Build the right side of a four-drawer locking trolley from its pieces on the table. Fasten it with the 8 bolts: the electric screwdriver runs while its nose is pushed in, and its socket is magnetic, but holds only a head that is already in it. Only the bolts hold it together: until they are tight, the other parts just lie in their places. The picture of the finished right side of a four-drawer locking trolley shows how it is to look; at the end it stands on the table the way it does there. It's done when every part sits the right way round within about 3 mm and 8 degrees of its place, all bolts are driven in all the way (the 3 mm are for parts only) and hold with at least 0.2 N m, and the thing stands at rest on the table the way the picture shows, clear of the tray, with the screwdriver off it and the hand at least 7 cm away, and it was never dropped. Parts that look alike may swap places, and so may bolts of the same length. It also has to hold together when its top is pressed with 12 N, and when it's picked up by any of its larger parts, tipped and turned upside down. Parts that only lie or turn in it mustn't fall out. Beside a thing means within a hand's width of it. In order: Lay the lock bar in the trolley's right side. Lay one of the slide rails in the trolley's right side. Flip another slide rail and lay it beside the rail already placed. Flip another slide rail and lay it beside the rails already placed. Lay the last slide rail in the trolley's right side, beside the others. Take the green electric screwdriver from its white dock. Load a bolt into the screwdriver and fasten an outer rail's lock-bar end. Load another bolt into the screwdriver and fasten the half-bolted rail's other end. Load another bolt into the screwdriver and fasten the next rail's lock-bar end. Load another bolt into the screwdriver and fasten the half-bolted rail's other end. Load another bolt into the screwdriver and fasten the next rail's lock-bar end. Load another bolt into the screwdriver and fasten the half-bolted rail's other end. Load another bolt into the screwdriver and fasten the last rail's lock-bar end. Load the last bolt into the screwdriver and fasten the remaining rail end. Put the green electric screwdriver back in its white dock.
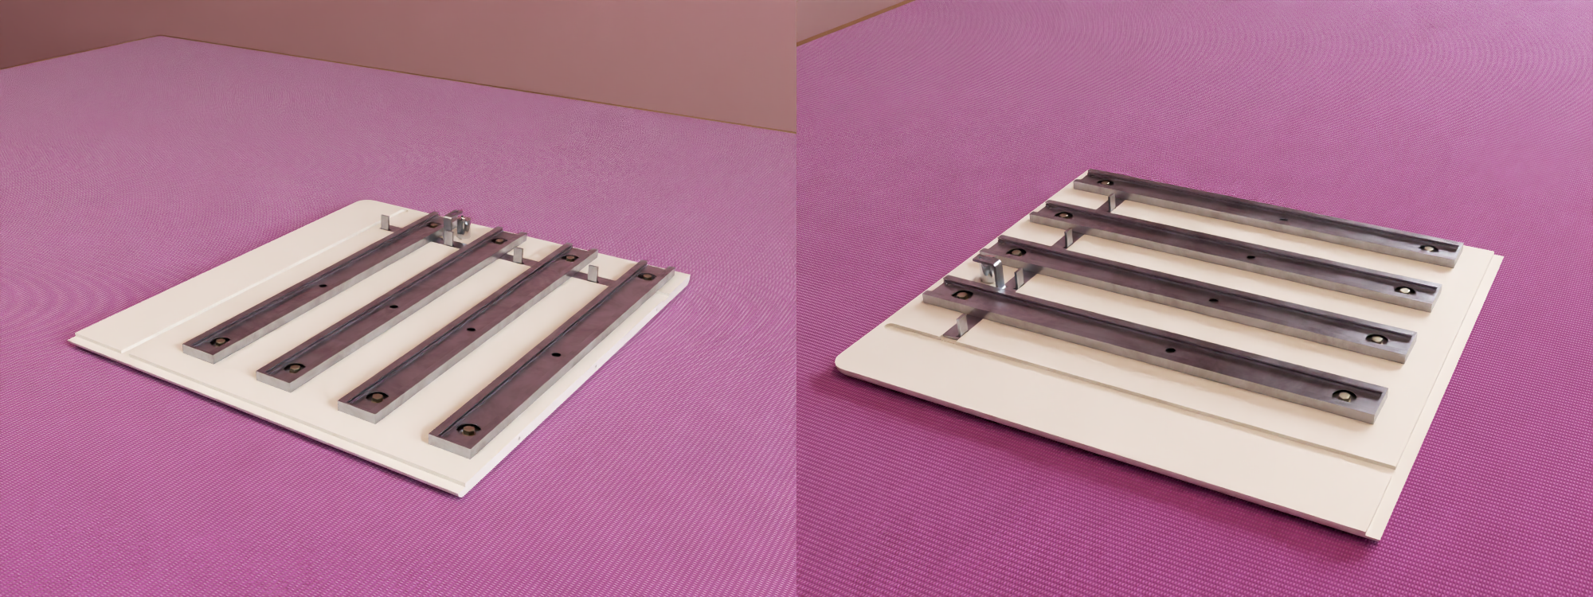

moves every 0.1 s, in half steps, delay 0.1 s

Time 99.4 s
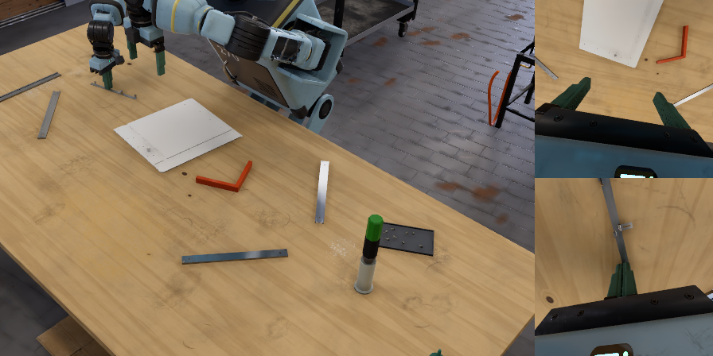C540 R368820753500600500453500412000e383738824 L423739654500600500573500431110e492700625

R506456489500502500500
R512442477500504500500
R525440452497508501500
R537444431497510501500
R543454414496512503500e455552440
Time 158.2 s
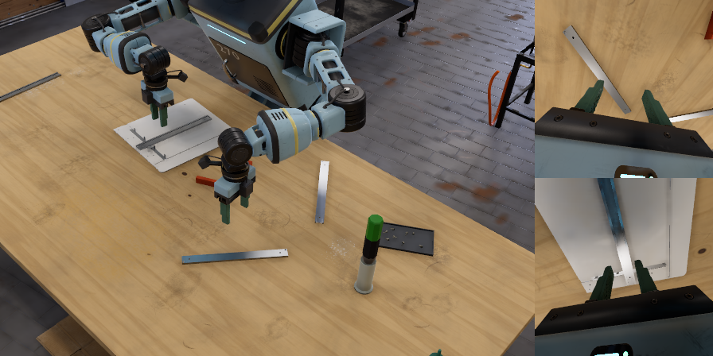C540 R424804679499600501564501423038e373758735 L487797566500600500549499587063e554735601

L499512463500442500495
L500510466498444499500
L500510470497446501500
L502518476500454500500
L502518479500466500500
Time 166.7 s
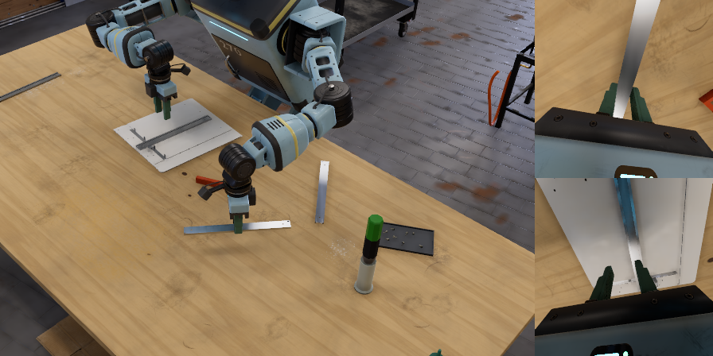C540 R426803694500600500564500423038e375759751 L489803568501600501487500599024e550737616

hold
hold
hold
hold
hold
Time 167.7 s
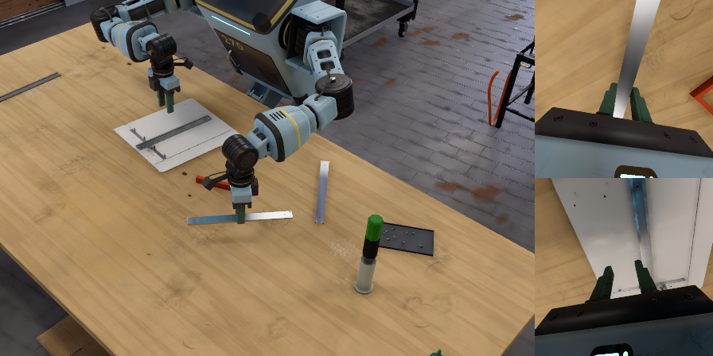C540 R427804698500600500564500423038e375759754 L490804572501600501487499599024e550737618

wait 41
R498498499499502497500 L498496508501502503500
R496496498498502495500 L497492519501504507500
R495492497497504489500 L495482536500508513500
R494490494496506486504 L490474553501514519500
R490486493494510481500 L485468571502518526500
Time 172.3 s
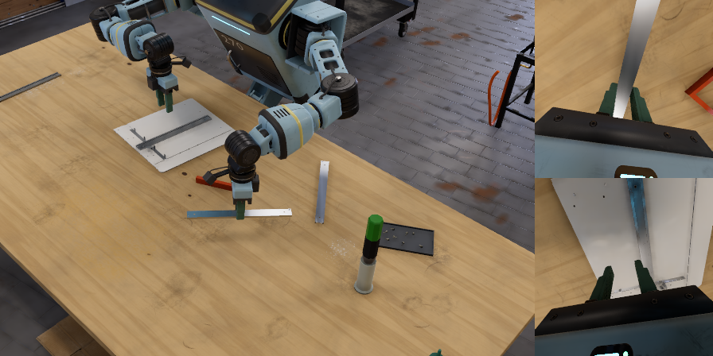C540 R426802697506600499562495422038e374760757 L489801577493600501492499600024e558737620

R488484489492512473500 L480464584503520533500
R484480487490514468500 L481460596504522536500
R481476485489516465500 L480456601505524537500
R481474485488518464500 L479454600504524539500
R479472484488518462500 L479454600503524538500
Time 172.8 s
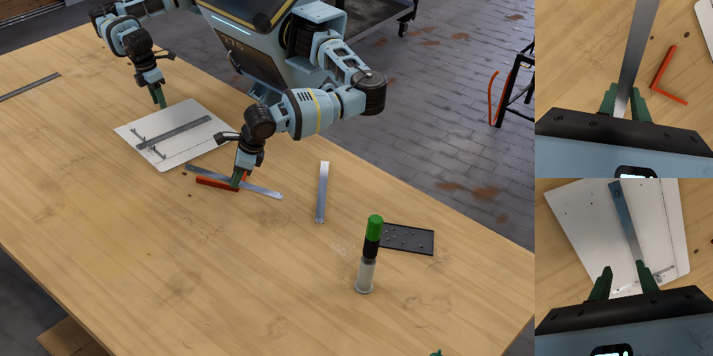C540 R422797693532594488547474416042e371763769 L484791601464593507513498599024e577738626

R479472484488518462500 L480454598504524536500
R480474482488518462500 L481454599504526536500
R480474482488518462500 L480452601504526539500
R477472483488516462505 L482452602504524539500
R477470483489518465500 L474456595503524538500
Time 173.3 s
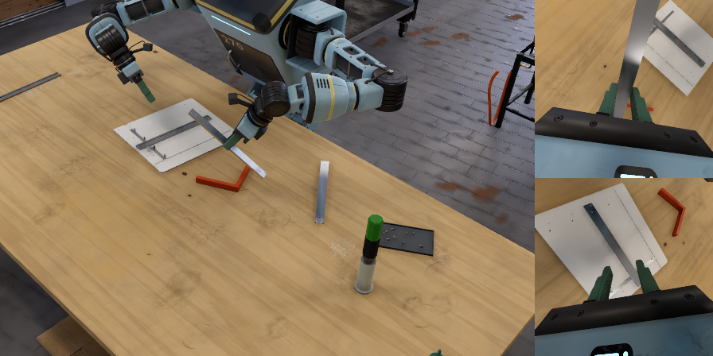C540 R416789689559576471519453414042e371768779 L479779628438576519534504594024e589739634

R478470482489518465500 L462458588503526538500
R477470483488518462500e505518525 L443462576504526539500
R474470484488518462500 L429466564504524539500e460498472
R475470482488518462500 L415470552503524538500
R475470482488516462500 L405472542503524538500
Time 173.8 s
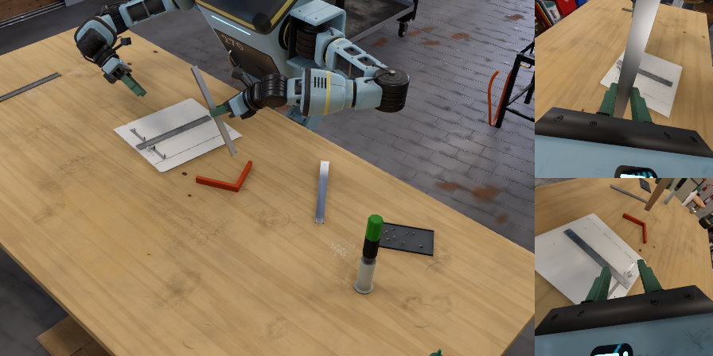C540 R410781684574549454487443419047e373774785 L465768649422550537551517584024e583740629

R478472482488516462500 L401476538503524538500
R480470482488518464500 L401474533503524538500
R483472484488518464500 L402476534503524538500
R485474485488518464500 L403476537503522538500e395562480
R488478484490516468500 L410478538504520536500
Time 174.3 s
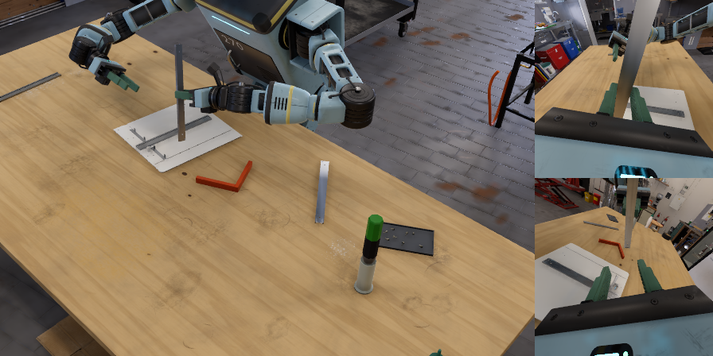C540 R404773680577517438455445430047e377782788 L439761659420522556560535572024e556751620

R490480485493512471500 L419480534503520533500
R494482481494508481500 L436486527502516526500
R501484473e500502479 L454488518501510519500
R511486467 L474492511501506512500
R522492467 L486496506502504505500
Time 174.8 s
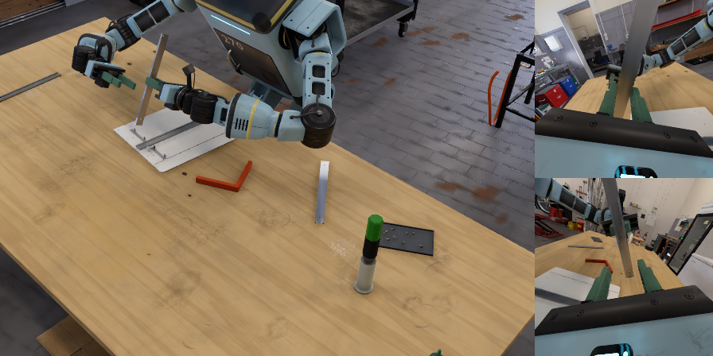C540 R403768674573500431440451437047e379786785 L421757666427502568560549563024e537765622

R528498472 L492496502501502503500
R528500477
R521500482
R514500487
R509500491
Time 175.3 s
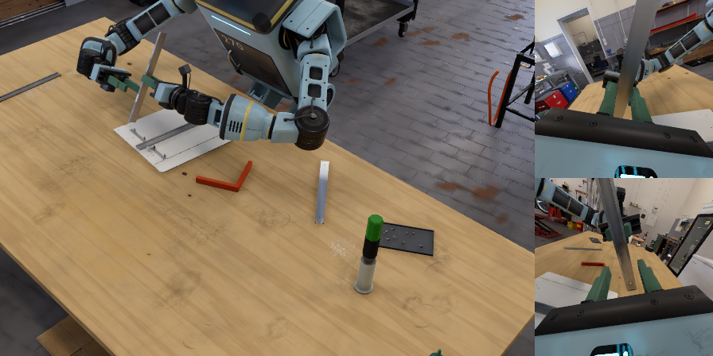C540 R409768668573500432441450437047e380787779 L420757666428500569560550563024e536765622

hold
hold
hold
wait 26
R504500497500500500497
R509500491500500500507
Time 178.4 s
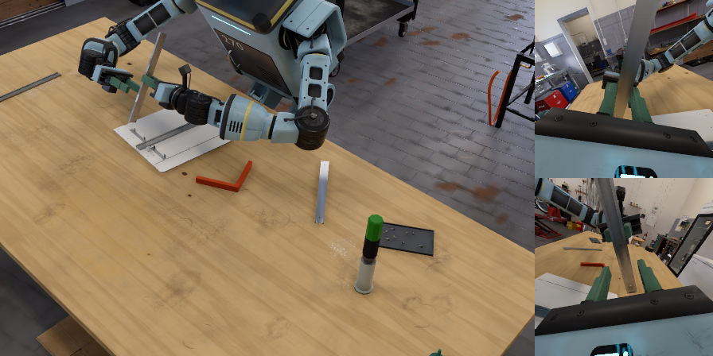C540 R410768667573500431441450437044e380787779 L420757666428500569560550563024e536765622

R515500485498500499495e499498488
R517500482499502497500
R516498483
R516498488
R511500492
